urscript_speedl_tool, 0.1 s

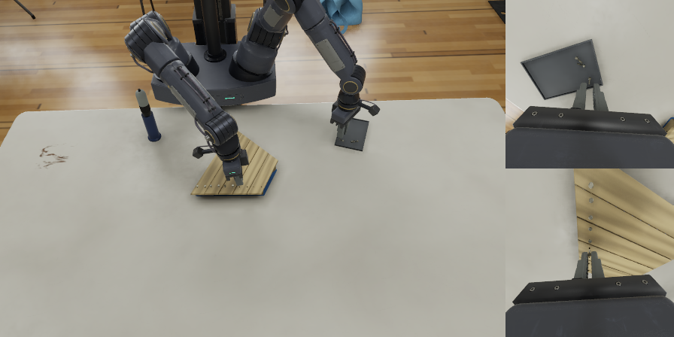R -75 942 727, 15 99 1, -9 1 100, 6. L 269 968 941, 0 100 0, -65 0 -76, 12. Base. Camera 1011, -3 77 63, 100 4 0

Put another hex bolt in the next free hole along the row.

speedl(in_tool([0.001, 0.000, 0.023, 0.00, 0.00, 0.00]), a=5) # right
rq_move(255) # right
speedl(in_tool([0.000, 0.000, 0.000, 0.00, 0.00, 0.00]), a=5) # left
rq_move(227) # left
set_base([0.000, 0.000, 0.00])
